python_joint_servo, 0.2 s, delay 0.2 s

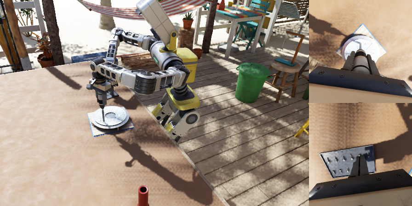R joints 98 46 -120 119 -97 66 -131, 366 -180 15, 0 0 -100, -40 92 0, 2. L joints 109 39 -102 98 -76 88 -85, 453 165 180, 0 0 -100, 62 -78 0, 33. Torso joints 326. Base. Camera 498 1232 873, -25 -79 -55, -96 28 4
right.servo_j([1.716, 0.805, -2.092, 2.071, -1.686, 1.157, -2.293])
right.gripper.move(0.002)
left.servo_j([1.900, 0.689, -1.784, 1.717, -1.320, 1.533, -1.477])
left.gripper.move(0.033)
torso.move(0.326)
base.move(0.000, 0.000, 0.000)

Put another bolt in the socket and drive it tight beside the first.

right.servo_j([1.711, 0.802, -2.094, 2.067, -1.689, 1.153, -2.293])
right.gripper.move(0.000)
left.servo_j([1.905, 0.689, -1.809, 1.721, -1.320, 1.509, -1.479])
left.gripper.move(0.023)
torso.move(0.327)
